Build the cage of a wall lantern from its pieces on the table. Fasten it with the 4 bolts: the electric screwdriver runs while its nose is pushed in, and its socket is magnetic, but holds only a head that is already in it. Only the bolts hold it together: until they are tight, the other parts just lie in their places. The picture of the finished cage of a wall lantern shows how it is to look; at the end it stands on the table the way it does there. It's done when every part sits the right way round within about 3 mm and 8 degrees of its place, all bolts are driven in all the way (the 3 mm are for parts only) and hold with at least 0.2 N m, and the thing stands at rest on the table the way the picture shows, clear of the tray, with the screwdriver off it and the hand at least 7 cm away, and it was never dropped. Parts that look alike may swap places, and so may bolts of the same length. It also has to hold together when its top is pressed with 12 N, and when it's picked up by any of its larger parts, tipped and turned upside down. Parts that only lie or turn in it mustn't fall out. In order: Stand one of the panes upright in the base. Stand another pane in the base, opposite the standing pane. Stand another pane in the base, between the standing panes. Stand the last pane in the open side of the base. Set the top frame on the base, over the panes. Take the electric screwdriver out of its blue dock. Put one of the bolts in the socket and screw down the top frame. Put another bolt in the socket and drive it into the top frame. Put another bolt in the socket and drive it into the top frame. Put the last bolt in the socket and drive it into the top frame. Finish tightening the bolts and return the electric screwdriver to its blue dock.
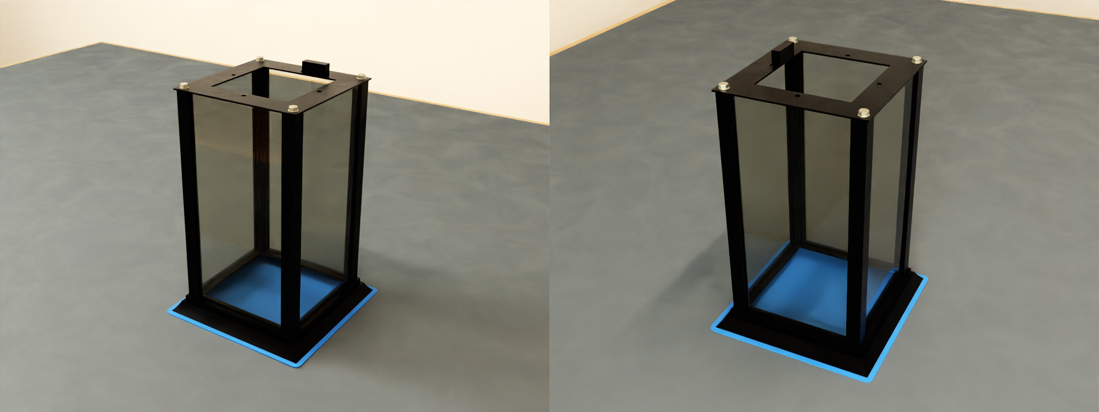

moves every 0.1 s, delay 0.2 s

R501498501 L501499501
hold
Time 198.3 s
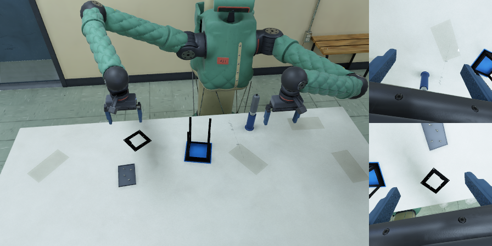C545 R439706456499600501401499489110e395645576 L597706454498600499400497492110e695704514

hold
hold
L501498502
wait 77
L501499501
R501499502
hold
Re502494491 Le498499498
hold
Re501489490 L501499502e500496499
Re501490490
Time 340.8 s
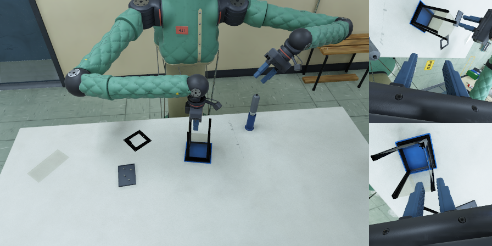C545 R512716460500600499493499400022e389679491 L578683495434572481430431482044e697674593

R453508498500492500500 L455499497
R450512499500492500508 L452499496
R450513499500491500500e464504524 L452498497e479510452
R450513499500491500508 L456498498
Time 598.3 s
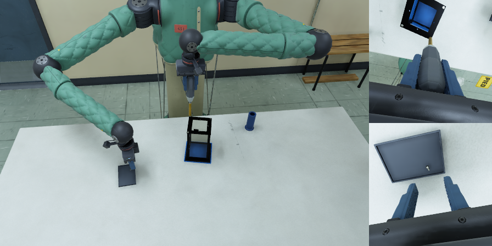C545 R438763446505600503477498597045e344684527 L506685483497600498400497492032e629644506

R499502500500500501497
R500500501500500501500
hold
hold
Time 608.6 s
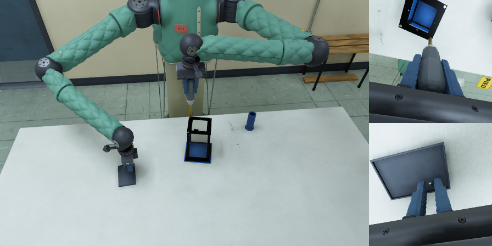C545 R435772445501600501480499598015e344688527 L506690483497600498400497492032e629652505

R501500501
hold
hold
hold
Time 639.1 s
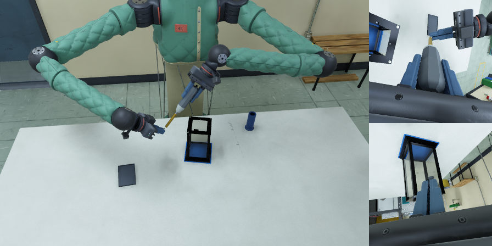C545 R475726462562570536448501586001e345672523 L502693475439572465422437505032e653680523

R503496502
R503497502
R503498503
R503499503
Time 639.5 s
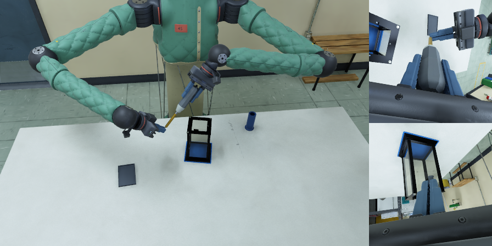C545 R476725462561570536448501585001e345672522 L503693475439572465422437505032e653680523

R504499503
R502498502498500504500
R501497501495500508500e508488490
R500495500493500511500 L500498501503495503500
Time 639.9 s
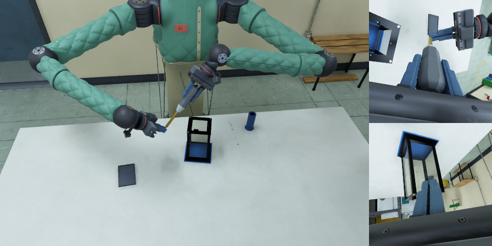C545 R477726463561571536448501585001e345672522 L503693476440572466422438505032e654679523

R500495500493500512500 L500498501507489506500e497508500
R500495501495500509500e509491491 L500498500510487507500
L500500501511486508500
R500499502 L499502501511485507500
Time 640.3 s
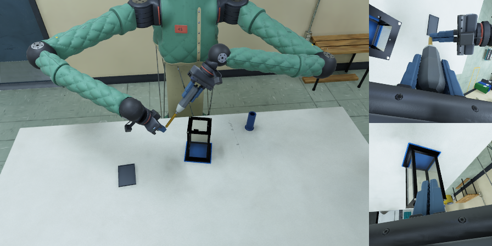C545 R476724462548583529448501585001e347664520 L503692475440572465425434492032e653681523

R501497501 L499500500510486507500
L500499500511486507500
L501499501511485507500
L501499501511485507500
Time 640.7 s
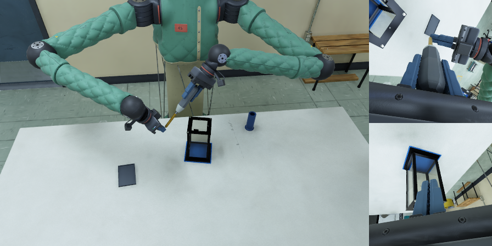C545 R475724462547584528448501585001e348664519 L503693476440572464437430467032e652683523

L501499501511485507500
L501499501511485507500
L501499501511486507500
L501499501511486507500
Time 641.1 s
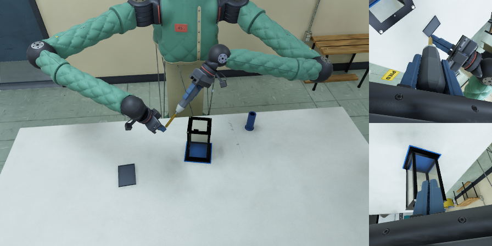C545 R476724462547584528448501585001e348664519 L503694476441572464453433442032e651687523

L501499501510486506500
L500499501510486507500
L500499501511486507500e497507499
L501498501507490504500
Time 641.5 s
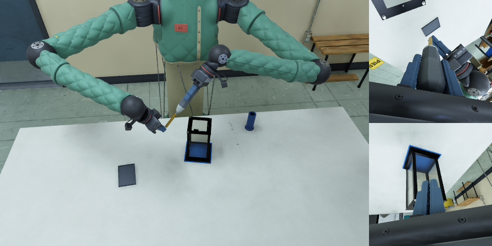C545 R476724462547584528448501585001e348664519 L503694476441572464474440424032e651690523

L501498501502496502500
hold
hold
hold
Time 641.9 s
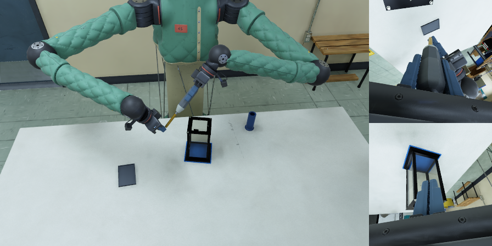C545 R476724462547584528448501585001e348664519 L503694476441572463486446417032e651691523

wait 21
L501497501
hold
R501499501500500500514
R501499501500500500511
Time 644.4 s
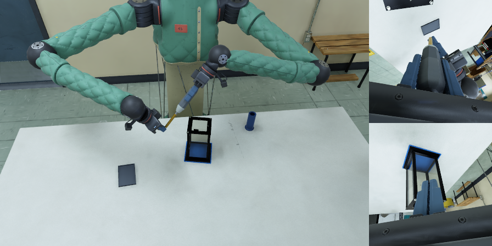C545 R476724462547584528448501585001e348664519 L503694476441572463486446417032e650692523

hold
L501498502500500500500
hold
R500499501
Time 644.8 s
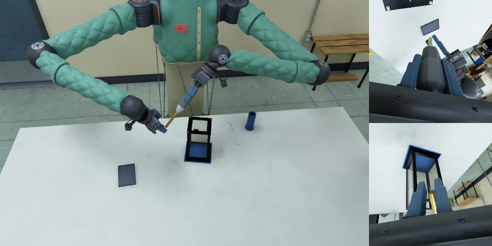C545 R476724462547584528448501585012e348664519 L503694476441572463486446417032e650691523

R498501500
R496503498 L501496501
R493504497 L502494502500500500500
R488504496499500501500e500501500 L506489501502500497500
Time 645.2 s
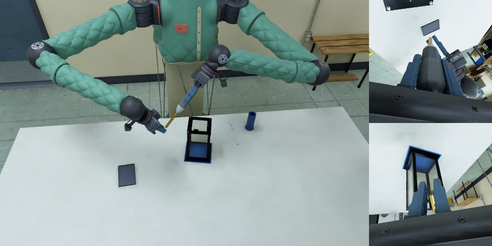C545 R475725462547584528448501585012e347665520 L503694476442572463486446417032e650691523

R482504495499500502500 L510481499504500493500
R473500495498500504500 L516474495506500489500
R464496496496500506500 L523472491508499485500
R456490498495500508500e486489515 L530473487509500484500
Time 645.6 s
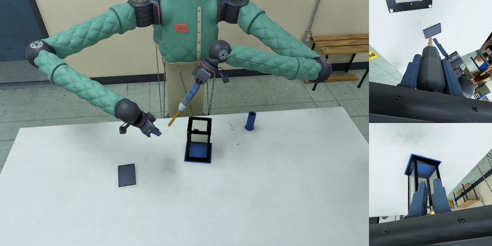C545 R468727460546585527448500585012e345665522 L506689476447578467481451415032e650686521

R449486498494500510500 L535477484509500484500
R446484498493500512500 L538484481509500483500
R447483498494500512500 L536490479510500482500
R446484499494500511500e486490520 L528499480510500483500
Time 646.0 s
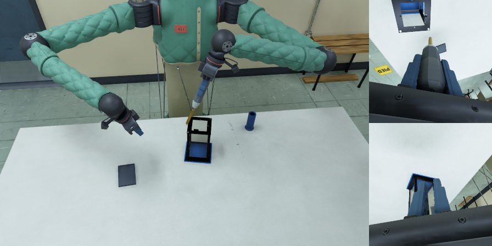C545 R448723458535592520448501585012e338660531 L519680469468592479472470409032e648671517

R444485499494500511500 L518506481510500483500e480478485
R445485500494500512500 L508511486507499486500e481476487
R446485500494500512500 L502513491504500491500e485477491
R453483499494500510500 L501508496502500495500e491480495
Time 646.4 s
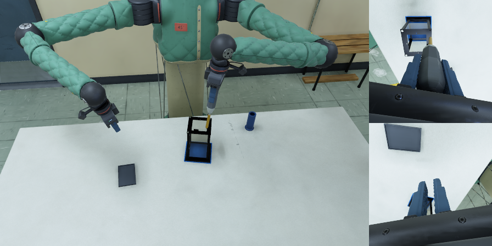C545 R424717457519597512448500585012e329656543 L528681461493600493467491406032e643660513

R458487500495500509500 L502506500e494488497
R468486499495499508500
R476492501497499506500
R485495501498500504500
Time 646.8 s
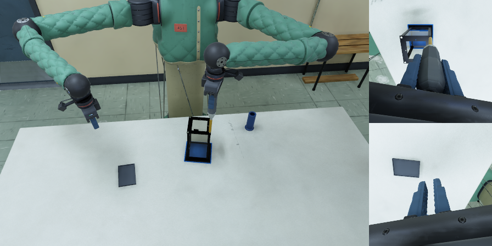C545 R404711456505600504448500585012e323654553 L528685459500600496467496406032e640651512

R491496500 L501499501
R497497500
R500497501500500501500
hold
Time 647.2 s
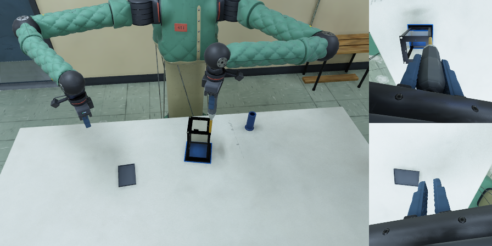C545 R398710456501600501448499585012e322654557 L528685459500600496467496406032e641650512

hold
L501497501
hold
hold
hold
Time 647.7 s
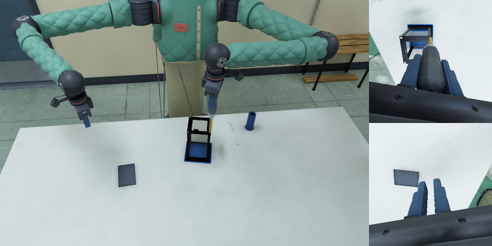C545 R398710457500600501448499585012e322654557 L528685459500600496467496406032e641651512

hold
hold
hold
hold
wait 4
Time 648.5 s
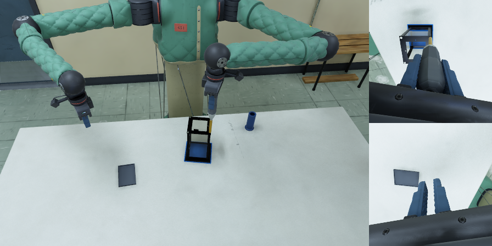C545 R398710456500600501448499585012e322654557 L528685459500600496467496406032e641651512

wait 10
L500499503
L500500503
L501501502
L501500502
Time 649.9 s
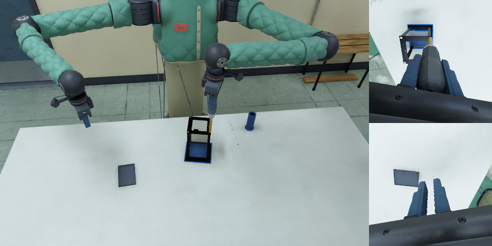C545 R398710456500600501448499585012e322654557 L528685459500600496467496406032e641651512

L501500502
hold
L501499501
hold
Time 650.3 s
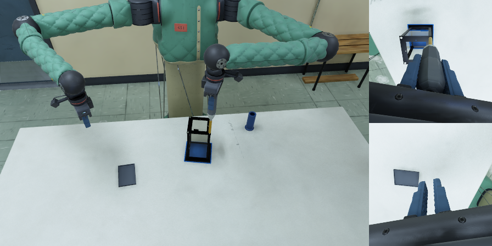C545 R398710456500600501448499585012e322654557 L528687459500600496467496406032e641651512

hold
L501498500
L502498501
L502498502
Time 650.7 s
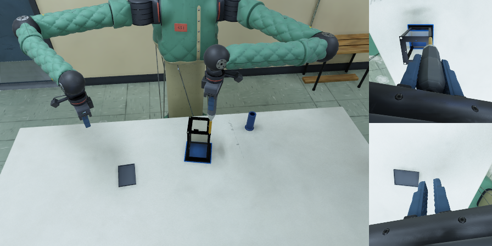C545 R398710457500600501448499585012e322654557 L528687459500600496467496406032e641651512

L502498503
L501498503
L500497502
L499497502
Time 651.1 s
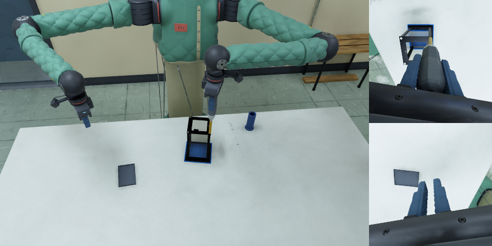C545 R398710456500600501448499585012e322654557 L528687459499600496467496406032e641652512

L499498501501500500500
L499498500
L501498501
hold
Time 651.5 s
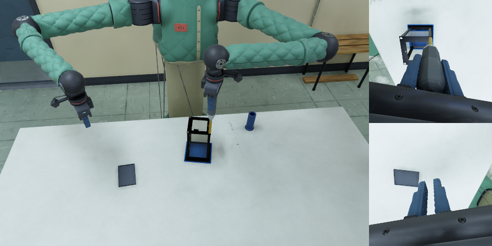C545 R398710456500600501448499585012e322654557 L528687459500600496467496406032e640651512

hold
hold
hold
hold
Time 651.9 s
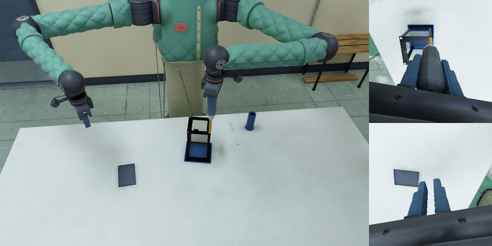C545 R398710456500600501448499585012e322654557 L528687459500600496467497406032e641652512

hold
hold
hold
hold
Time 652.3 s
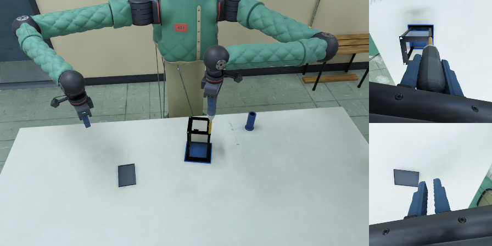C545 R398710456500600501448499585012e322654557 L528687459500600496467497406032e640652512

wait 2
L501498501
L501500501
L501502501
L501503502
